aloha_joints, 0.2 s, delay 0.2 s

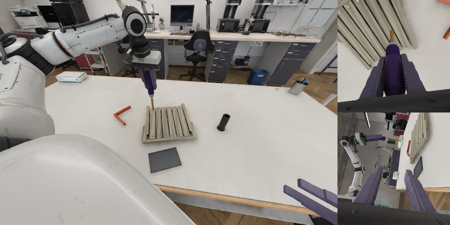R joints 50 64 -77 83 -6 71 -26, 433 -176 930, 0 100 0, 0 0 -100, 46. L joints 123 73 -106 104 90 -94 54, 470 428 1031, 25 12 -96, -42 91 1, 30. Torso joints 329. Base. Head 38 42. Camera 136 52 1305, 58 46 -67, 62 -78 0
[2.143, 1.265, -1.850, 1.808, 1.566, -1.638, 0.943, 0.23, 0.879, 1.113, -1.337, 1.450, -0.110, 1.246, -0.448, 0.36, 0.329, 0.000, 0.000, 0.000, 0.670, 0.736]

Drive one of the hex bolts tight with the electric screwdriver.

[2.140, 1.189, -1.847, 2.018, 1.614, -1.601, 1.128, 0.16, 0.877, 1.112, -1.337, 1.449, -0.109, 1.246, -0.451, 0.36, 0.331, 0.000, 0.000, 0.000, 0.673, 0.736]
